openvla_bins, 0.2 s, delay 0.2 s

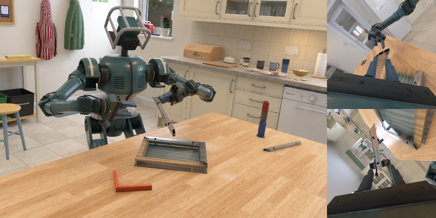R -140 2 1372, 82 7 57, -44 71 54, 46. L -15 -42 1482, -75 33 -57, -27 64 72, 23. Base. Camera 614, 7 -96 -28

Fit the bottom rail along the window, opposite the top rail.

142 128 134 130 131 128 106 120 128 122 123 126 135 1 128 128 128
